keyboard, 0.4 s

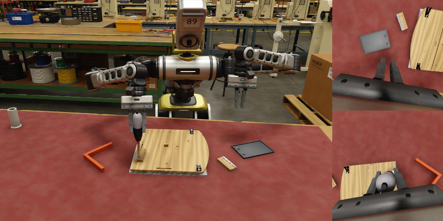R -100 471 852, 3 90 -44, -100 0 -6, 33. L 304 446 1021, -3 98 -20, -99 0 15, 14. Base. Camera 628, 0 42 91, 100 0 0

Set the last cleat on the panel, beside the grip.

R> r9 s1 q1 x9
